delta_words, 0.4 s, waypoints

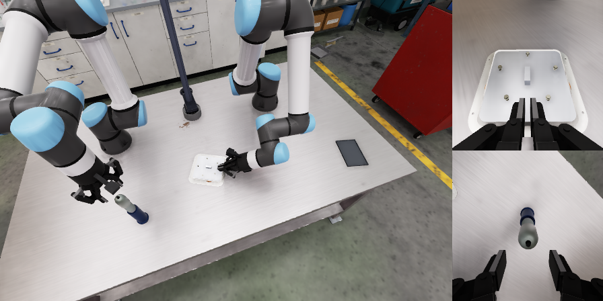R -368 556 260, 0 100 -1, -51 -1 -86, 52. L -44 791 472, -81 56 13, 16 0 99, 6. Camera 829, -3 81 58, 100 4 0

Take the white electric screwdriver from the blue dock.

R left 2 down 42 tipaway 0 L down 5 tipright 1 open 2
